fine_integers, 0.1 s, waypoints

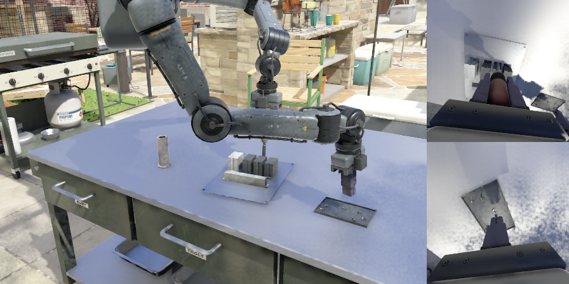R 558 -183 67, 12 3 -99, 73 67 10, 2. L 355 101 157, -3 -5 -100, 91 -42 -1, 34. Base. Camera 212 -1180 601, -2 93 -36, 100 1 -3
55819,-18282,6658,12257,27862,1109,165,35458,10128,15675,26225,16807,-777,3409,0,0,0

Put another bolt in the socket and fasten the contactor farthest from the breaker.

54319,-18304,6658,8355,28725,1835,0,35454,10080,15424,26161,16786,-834,1012,10,-15,6
